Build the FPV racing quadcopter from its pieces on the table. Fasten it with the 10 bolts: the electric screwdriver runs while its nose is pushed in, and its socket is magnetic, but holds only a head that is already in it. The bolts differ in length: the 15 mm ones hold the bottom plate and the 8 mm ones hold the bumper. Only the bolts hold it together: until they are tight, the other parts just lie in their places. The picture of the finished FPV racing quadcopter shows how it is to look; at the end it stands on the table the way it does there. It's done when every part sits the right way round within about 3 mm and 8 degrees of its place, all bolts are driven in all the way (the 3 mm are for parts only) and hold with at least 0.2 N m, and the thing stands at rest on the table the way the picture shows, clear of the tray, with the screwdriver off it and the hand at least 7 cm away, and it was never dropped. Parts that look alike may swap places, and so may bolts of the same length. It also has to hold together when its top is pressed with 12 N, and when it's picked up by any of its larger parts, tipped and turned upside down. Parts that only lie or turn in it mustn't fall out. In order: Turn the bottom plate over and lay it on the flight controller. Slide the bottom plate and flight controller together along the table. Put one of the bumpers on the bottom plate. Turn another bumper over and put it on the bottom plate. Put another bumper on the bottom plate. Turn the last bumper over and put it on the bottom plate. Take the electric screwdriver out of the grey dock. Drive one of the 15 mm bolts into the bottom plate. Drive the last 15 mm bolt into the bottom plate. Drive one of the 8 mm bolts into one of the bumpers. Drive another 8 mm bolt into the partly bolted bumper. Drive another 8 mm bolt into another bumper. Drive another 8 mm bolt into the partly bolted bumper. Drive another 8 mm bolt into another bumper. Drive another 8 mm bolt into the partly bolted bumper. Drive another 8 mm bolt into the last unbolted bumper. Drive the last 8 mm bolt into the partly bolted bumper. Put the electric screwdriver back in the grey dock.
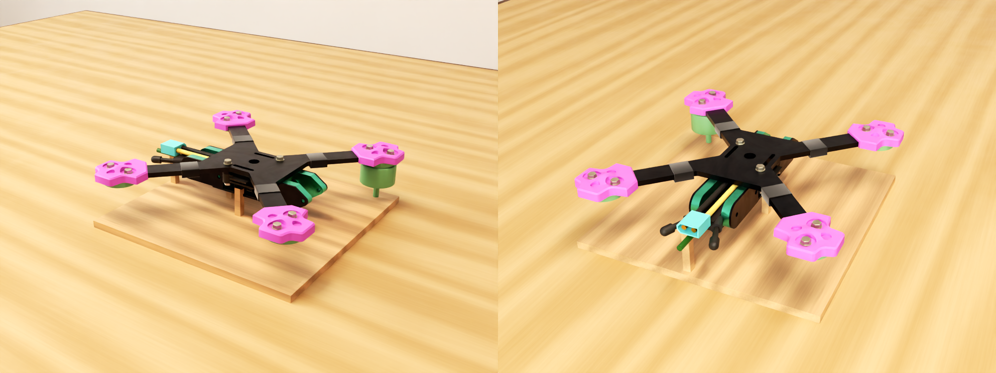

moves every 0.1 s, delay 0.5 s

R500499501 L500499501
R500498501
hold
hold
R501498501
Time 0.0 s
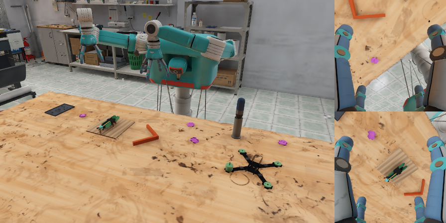C526 R398577564500600500593500462126t500427623i572500623m500572623r428500623e383555627 L483588536500600500407500537126t500573623i573500623m500427623r427500623e552555524

hold
hold
hold
hold
hold
hold
hold
hold
hold
L501498501
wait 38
R499498503 L499498501 B498500494
R497498508500502500500 L495498503500502500500 B495500482
R493498519500504500500 L489498508500504500500 B491500467
R489498528499505500500 L483497513499505500500 B487499454
R488498530499506500500 L480498514499506500500 B484498442
R489499529500506500500 L480499514500506500500 B482497431
R490499527500505500500 L482499513500505500500 B481495422
R492498527500504500500 L484499514500504500500 B480494414
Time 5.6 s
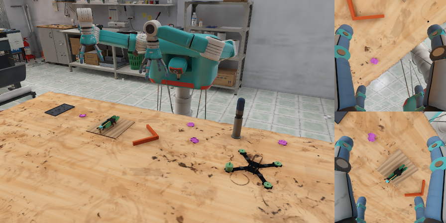C526 R396577571500600501590500457126t500427623i572500623m500572623r428500623e383555639 L480588538500600500409500542126t500573623i573500623m500427623r427500623e546555526

R495498524500504500500 L487498514500504501500 B479493408
R496498519500503500500 L490498512500503501500 B480491406
R497499513500502500500 L493499508500502500500 B483489408
R498499503 B486487415
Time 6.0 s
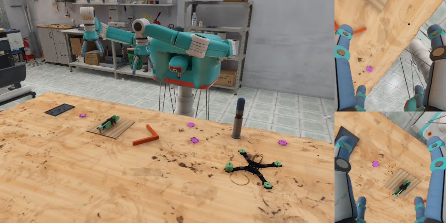C526 R389577609500600500578500438126t500427623i572500623m500572623r428500623e393554680 L464588558500600500421500562126t500573623i573500623m500427623r427500623e528554537

R498498494501499500500 L501498497500499500500 B489485427
R497498483501496500500 L506498490500496500500 B493484442
R495499474500494500500 L509499484500494500500 B498483457
R493499468500493500500 L510499480500493500500
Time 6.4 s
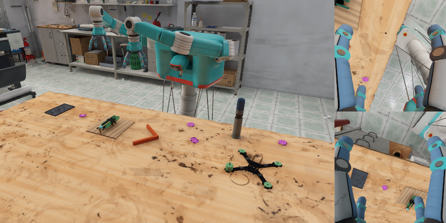C526 R392577651500600500562500421126t500427623i572500623m500572623r428500623e414552718 L453588584500600500438500578126t500573623i573500623m500427623r427500623e512553551

R493499463500493500500 L511499477500493500500
R495498463500493500500 L513499477500493500500
R498497474500494500500 L512498485500494500500
R499498487 L507498493
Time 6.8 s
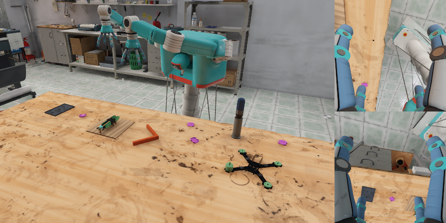C526 R398577670500600500553500415126t500427623i572500623m500572623r428500623e424553730 L450588597500600500447500585126t500573623i573500623m500427623r427500623e506553555

R499500494 L503498497500499500500
hold
R501498500500499501500
hold
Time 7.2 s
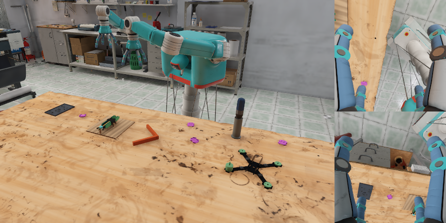C526 R396577661500600500557500418126t500427623i572500623m500572623r428500623e420555721 L452588591500600500442500582126t500573623i573500623m500427623r427500623e506554547

R501498500500500500500
R501499500 B500500500
R501499501
R502498504
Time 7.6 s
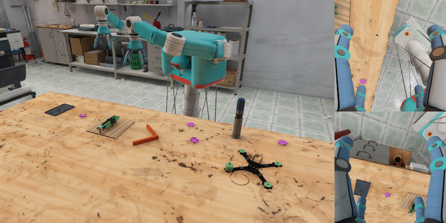C526 R395577657500600500560500420126t500427623i572500623m500572623r428500623e418556717 L454588589500600500440500580126t500573623i573500623m500427623r427500623e508554544

hold
hold
hold
hold
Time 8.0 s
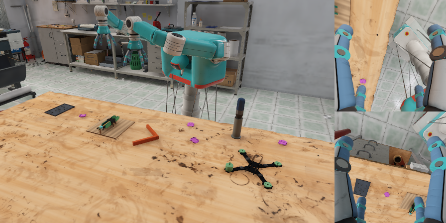C526 R395577656500600501560500420126t500427623i572500623m500572623r428500623e418556717 L454588588500600500439500579126t500573623i573500623m500427623r427500623e508554544

hold
hold
hold
L501498501
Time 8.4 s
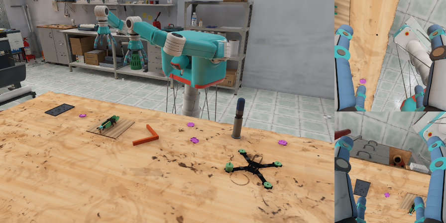C526 R395577657500600501560500420126t500427623i572500623m500572623r428500623e418556717 L454588589500600500440500580126t500573623i573500623m500427623r427500623e508554544

hold
hold
hold
hold
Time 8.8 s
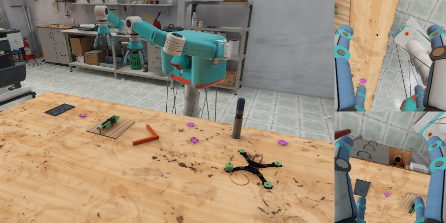C526 R395577657500600501560500420126t500427623i572500623m500572623r428500623e418556717 L454588588500600500439500580126t500573623i573500623m500427623r427500623e508554544

hold
hold
hold
hold
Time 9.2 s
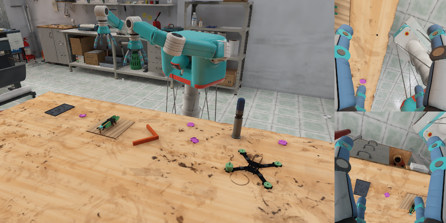C526 R395577657500600501560500420126t500427623i572500623m500572623r428500623e418556717 L454588589500600500439500580126t500573623i573500623m500427623r427500623e508554544

hold
hold
hold
hold
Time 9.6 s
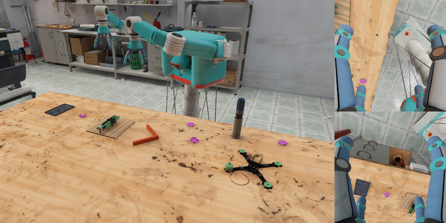C526 R395577657500600501560500420126t500427623i572500623m500572623r428500623e418556717 L454588589500600500439500580126t500573623i573500623m500427623r427500623e508554544

hold
hold
R501499500
R501498499 L501498500
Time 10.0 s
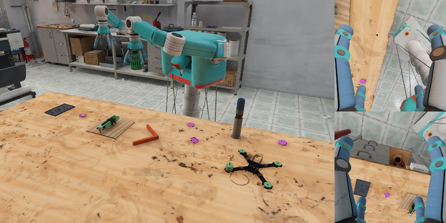C526 R395577657500600501560500420126t500427623i572500623m500572623r428500623e418556717 L454588589500600500440500580126t500573623i573500623m500427623r427500623e508554544

hold
hold
hold
hold
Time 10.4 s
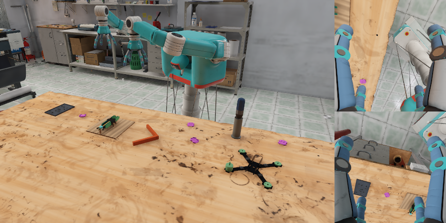C526 R395577657500600501560500420126t500427623i572500623m500572623r428500623e418556717 L454588589500600500440500580126t500573623i573500623m500427623r427500623e508554544

hold
hold
hold
hold
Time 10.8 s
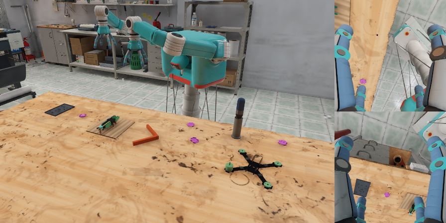C526 R395577657500600501560500420126t500427623i572500623m500572623r428500623e418556717 L454588589500600500440500580126t500573623i573500623m500427623r427500623e508554544

hold
hold
hold
hold
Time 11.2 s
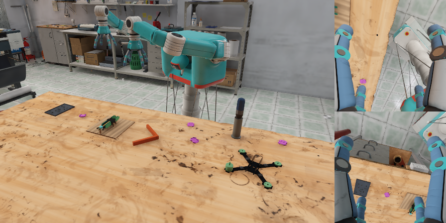C526 R395577657500600501560500420126t500427623i572500623m500572623r428500623e418556717 L454588589500600500440500580126t500573623i573500623m500427623r427500623e508554544

hold
hold
hold
hold
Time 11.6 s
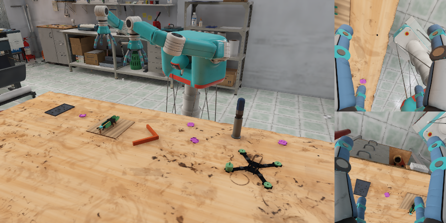C526 R395577657500600501560500420126t500427623i572500623m500572623r428500623e418556717 L454588589500600500440500580126t500573623i573500623m500427623r427500623e508554544

hold
hold
hold
hold
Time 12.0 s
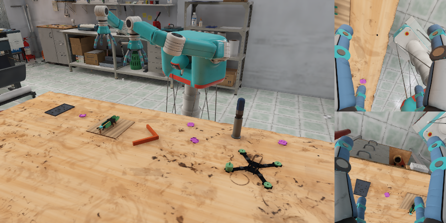C526 R395577657500600501560500420126t500427623i572500623m500572623r428500623e418556717 L454588589500600500440500580126t500573623i573500623m500427623r427500623e508554544

hold
hold
hold
hold
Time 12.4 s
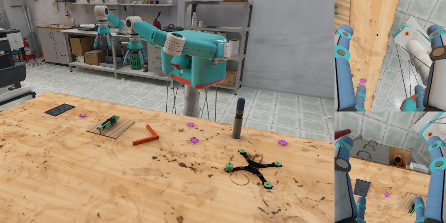C526 R395577657500600501560500420126t500427623i572500623m500572623r428500623e418556717 L454588589500600500440500580126t500573623i573500623m500427623r427500623e508554544

hold
L501499500t500497500i497500500m500503500r503500500
L504500496500499500500t500489500i489500500m500511500r511500500e504497494
L509502489500497500500t500488500i488500500m500512500r512500500e510493486
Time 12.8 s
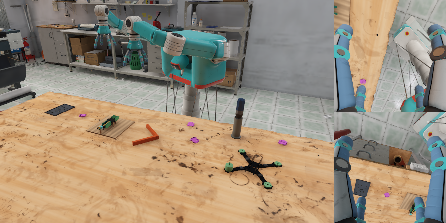C526 R395577657500600501560500420126t500427623i572500623m500572623r428500623e418556717 L454588589500600500440500580126t500573623i573500623m500427623r427500623e508554544

L517505478500495500500t500490500i489500500m500511500r511500500e520488475
R501499501 L524510468500494500500t500493500i489500500m500511500r511500500
L529512462500492500500t500494500i489500500m500511500r511500500e532502462
L531514460500491500500t500495500i489500500m500511500r511500500
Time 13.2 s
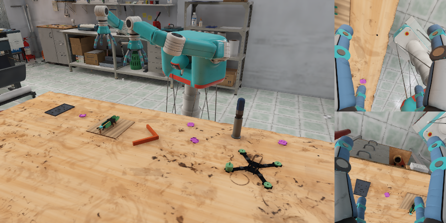C526 R395577657500600501560500420126t500427623i572500623m500572623r428500623e418556717 L454588589500600500440500580126t500572623i572500623m500428623r428500623e508554544

L531513460500491500500t500495500i489500500m500511500r511500500
L531514460500492500500t500493500i489500500m500511500r511500500
L531514459500492499500t500492500i489500500m500511500r511500500
L531514459500491499500t500491500i488500500m500512500r512500500
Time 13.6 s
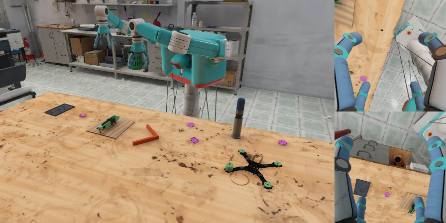C526 R395577657500600500560500420126t500427623i572500623m500572623r428500623e418555717 L461591580499600500435500576104t500559623i558500623m500442623r442500623e515551534

L531514459500491500500t500491500i488500500m500512500r512500500
L532514459500491500500t500491500i494500500m500506500r506500500
L532514459500491500500t500488500i494500500m500506500r506500500
L531514460500492500500t500495499i496500499m500504499r504500499
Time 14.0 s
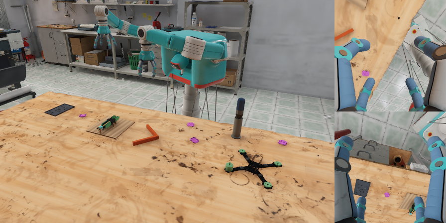C526 R395577657500600500560500420126t500427623i572500623m500572623r428500623e418556717 L475599560499600500424499566081t500551624i543500624m500457624r457500624e536556516

L530513459500492500500t500490497i482500494m500518494r518500494
L530512459499491500500t500481492i470500486m500530486r530500486
L531512460499491500500t500477491i469500483m500531483r531500483
L531512461500492499500t500502502i512500504m500488504r488500504
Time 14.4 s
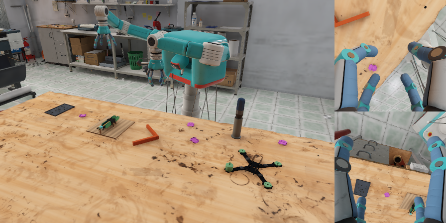C526 R395577657500600500560500420126t500427623i572500623m500572623r428500623e418556717 L487605544499600500417499556060t500541624i533500624m500467624r467500624e550559509

L531513460500492500500t500511506
L531514460500491500500
L531514460500491500500
L531514460500491500500
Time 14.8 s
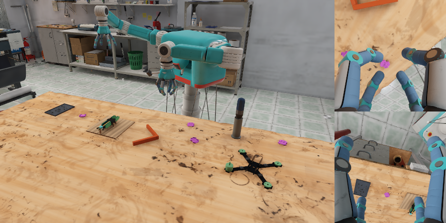C526 R395577657500600501560500420126t500427623i572500623m500572623r428500623e418556717 L500612526499600500411499545032t500528621i517500619m500483619r483500619e570561505

L531514460500491500500
L531513460499492500500
L531513459499492500500
L531513459500491500500
